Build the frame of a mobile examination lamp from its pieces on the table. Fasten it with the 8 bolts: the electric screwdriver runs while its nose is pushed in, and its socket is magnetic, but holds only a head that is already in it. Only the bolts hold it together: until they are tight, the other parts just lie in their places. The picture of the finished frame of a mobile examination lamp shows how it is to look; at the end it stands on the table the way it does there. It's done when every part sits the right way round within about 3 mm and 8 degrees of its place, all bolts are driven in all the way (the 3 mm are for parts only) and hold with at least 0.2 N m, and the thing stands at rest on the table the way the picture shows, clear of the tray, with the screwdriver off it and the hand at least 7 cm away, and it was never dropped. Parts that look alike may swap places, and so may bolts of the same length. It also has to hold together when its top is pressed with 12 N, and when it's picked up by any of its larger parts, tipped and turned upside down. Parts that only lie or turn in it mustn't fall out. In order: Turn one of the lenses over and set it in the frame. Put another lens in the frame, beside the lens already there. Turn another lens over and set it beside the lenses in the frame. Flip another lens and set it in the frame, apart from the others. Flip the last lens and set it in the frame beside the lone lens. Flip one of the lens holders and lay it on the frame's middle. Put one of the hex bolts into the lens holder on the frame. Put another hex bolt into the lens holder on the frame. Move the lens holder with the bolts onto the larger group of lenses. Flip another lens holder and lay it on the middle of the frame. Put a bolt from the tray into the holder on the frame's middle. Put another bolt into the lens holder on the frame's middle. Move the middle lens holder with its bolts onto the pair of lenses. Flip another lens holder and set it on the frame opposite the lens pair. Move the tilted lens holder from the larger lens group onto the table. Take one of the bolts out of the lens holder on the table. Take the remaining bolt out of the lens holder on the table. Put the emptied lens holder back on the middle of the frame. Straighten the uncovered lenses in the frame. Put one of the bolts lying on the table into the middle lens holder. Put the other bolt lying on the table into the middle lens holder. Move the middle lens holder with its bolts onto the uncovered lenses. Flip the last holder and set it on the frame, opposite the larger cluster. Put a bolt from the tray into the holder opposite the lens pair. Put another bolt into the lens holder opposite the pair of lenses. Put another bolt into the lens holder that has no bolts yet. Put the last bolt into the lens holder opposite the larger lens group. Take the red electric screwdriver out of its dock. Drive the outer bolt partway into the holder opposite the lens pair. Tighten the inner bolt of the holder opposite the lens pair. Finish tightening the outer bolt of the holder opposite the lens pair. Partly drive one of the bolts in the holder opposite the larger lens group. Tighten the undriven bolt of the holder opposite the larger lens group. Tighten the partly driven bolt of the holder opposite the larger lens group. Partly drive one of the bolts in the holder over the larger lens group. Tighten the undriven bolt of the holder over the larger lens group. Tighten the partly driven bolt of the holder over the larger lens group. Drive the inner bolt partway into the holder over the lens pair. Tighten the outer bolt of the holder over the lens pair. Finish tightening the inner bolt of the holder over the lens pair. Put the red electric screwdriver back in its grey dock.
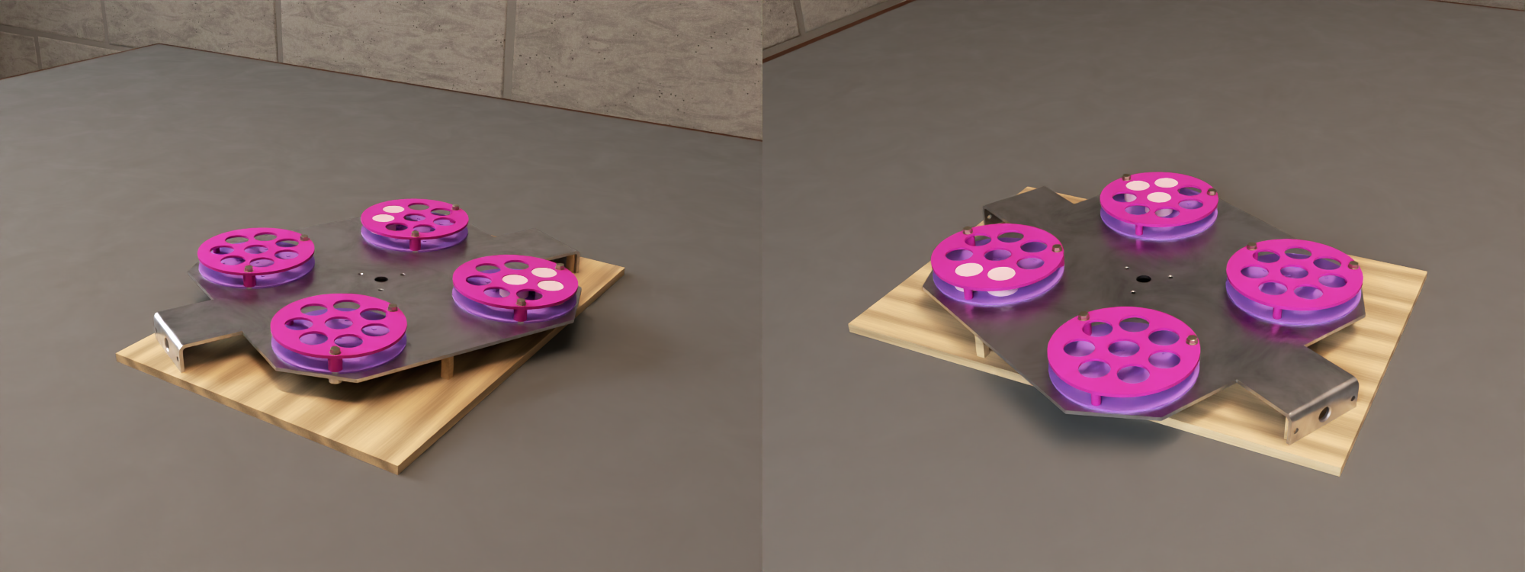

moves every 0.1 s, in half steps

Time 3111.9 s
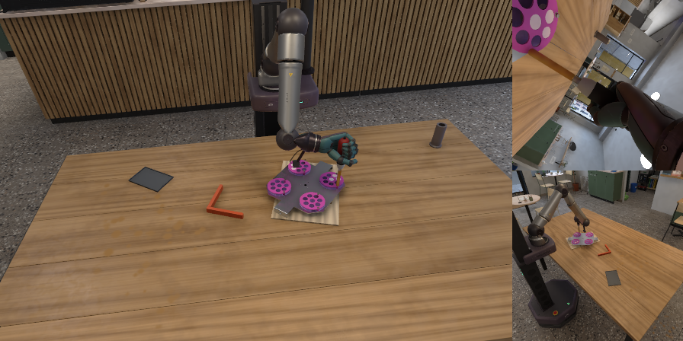C539 R574676476572517432568504573000t536562603i520535572m505533571r491531565l478530561e523586534

hold
hold
R498504501
Rl502510487
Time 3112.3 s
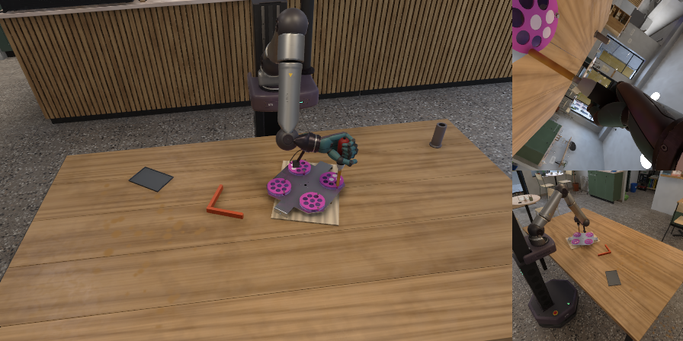C539 R574676476572517432568504573000t536562603i520535572m505533571r491531565l478530561e523587534

R498506501i501511484r500511488
hold
hold
hold
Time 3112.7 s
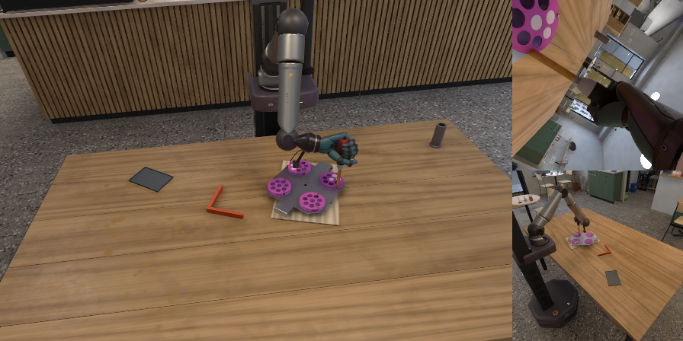C539 R574676476572517432568504573000t536562603i520535572m505533571r491531566l478531561e523587534

Rm501510489
Rm501510488
R498504501499502498500
Rr499510487
hold
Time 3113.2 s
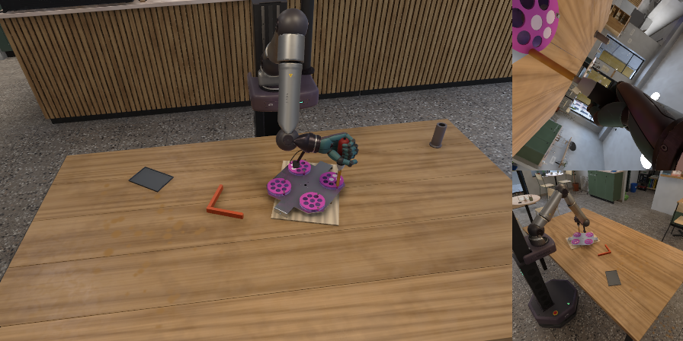C539 R574676476572517432568504573000t536562603i520535572m506534571r491531566l478530561e523587534

Rr499510486
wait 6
Rm500510487l502510488
hold
hold
hold
hold
Rr500510486
R497502502
R495500504
R496496505
R495490506
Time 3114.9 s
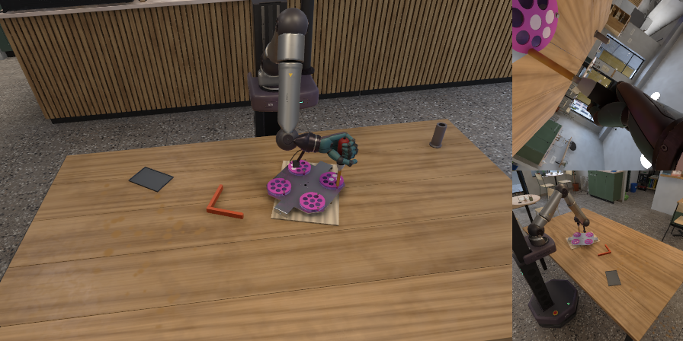C539 R574676476572517432568504573000t536562603i520535572m506534571r491531566l478530561e522586534

R495484506
R496478505
R496470505
R497468507r499510486
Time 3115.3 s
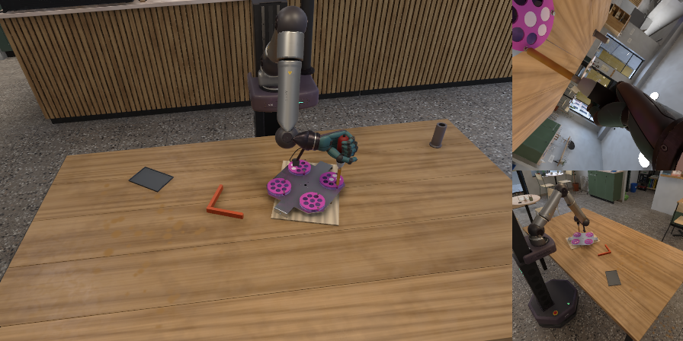C539 R573673477572516432568504573000t536562603i520535572m506534571r491531566l478530561e522585535

R499474513
R502480526
R502488548
R505498568
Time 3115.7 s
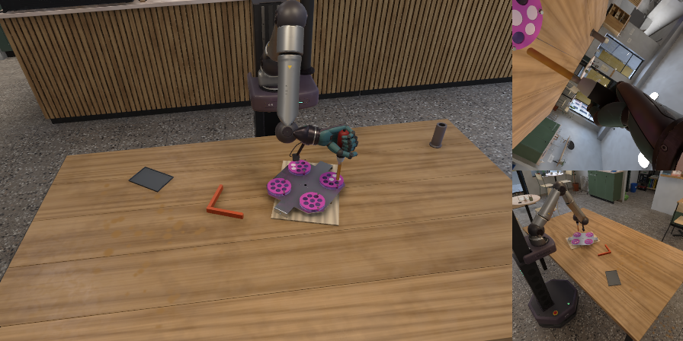C539 R574670480572516432568504573000t536562603i520535572m506534571r491531566l478530561e522581538

R506504580
R507508581
R505508565
R505506548
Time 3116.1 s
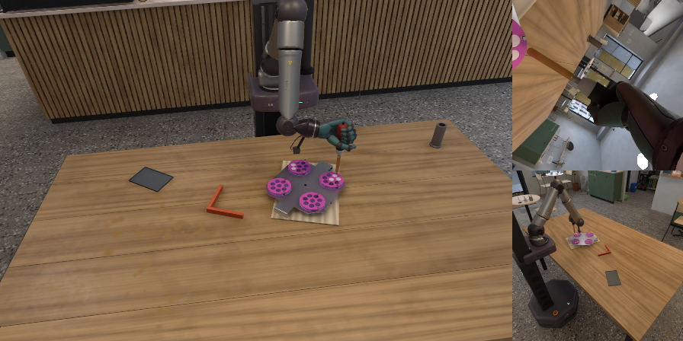C539 R575671491571516432568504573000t536562603i520535572m506534571r491531566l478530561e522578542

R501502529i500511484
R501500514
Rl502510489
hold
hold
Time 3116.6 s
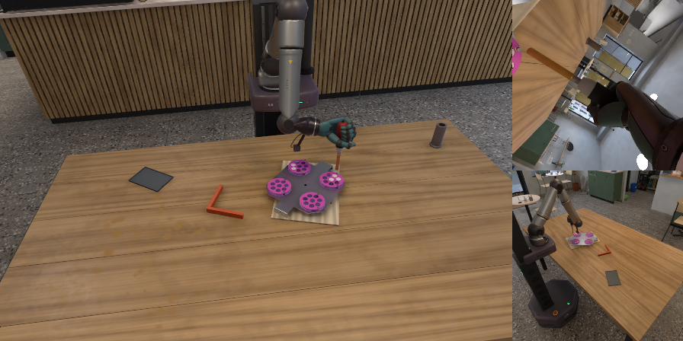C539 R576672495572516432568504573000t536562603i519535572m506534571r491531566l478531561e523578542

hold
hold
Ri501511484
hold
hold
hold
Rr499510485
hold
hold
hold
hold
hold
hold
Rr500510486
hold
hold
hold
hold
hold
hold
hold
hold
Rm500510487
hold
Rr499510486
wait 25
R497500500r500510486
R498504497498500501500
R496510495
R498510494
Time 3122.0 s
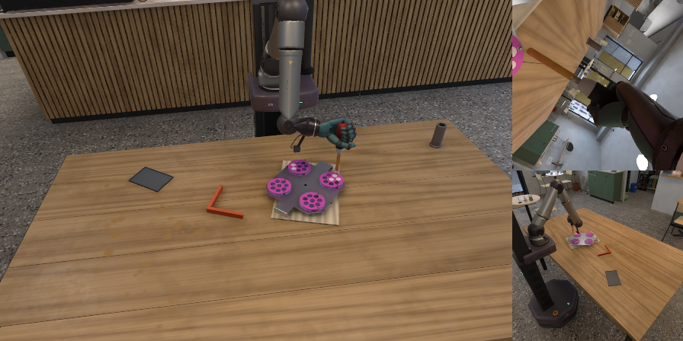C539 R575673494572516432568505573000t536562603i520535572m505534571r491531566l478531561e523578541

R498510497
hold
hold
hold
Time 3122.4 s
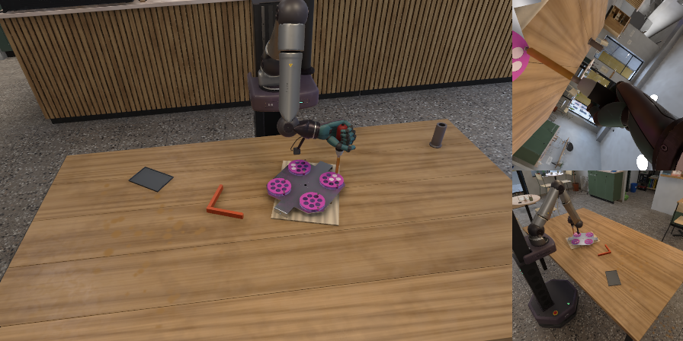C539 R575674493572515432568505573000t536562603i520535572m505534571r491531565l478531561e523580540

hold
Rr499510486
hold
hold
hold
hold
hold
hold
Rl501510489
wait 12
Ri501511483
hold
Rr500510487
hold
hold
hold
Ri501511484m501510487l502510488
hold
hold
hold
R498500501
hold
R498502501
R498502501r499510486
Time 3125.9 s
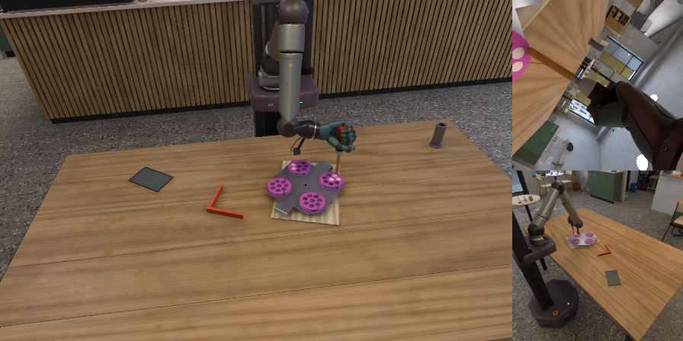C539 R575675493572515432568505573000t536562603i520535572m506534571r491531566l478530561e523580540

R498504501m500510487
R498504501l502510489
R498504501
R498506501
R501506502
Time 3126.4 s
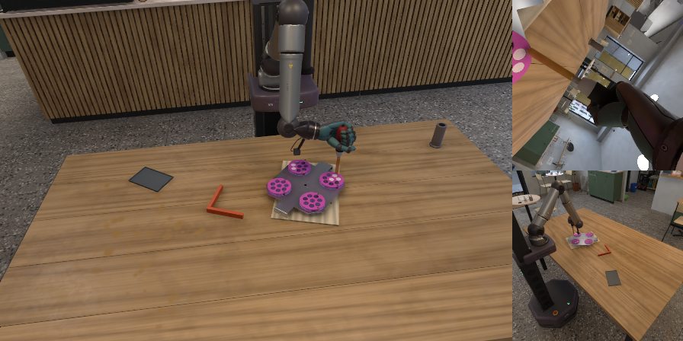C539 R576675493572516432568505573000t536562603i520535572m506534571r491531566l478530561e523580540

R501506502
R501506502
Rm500510488
R498504501
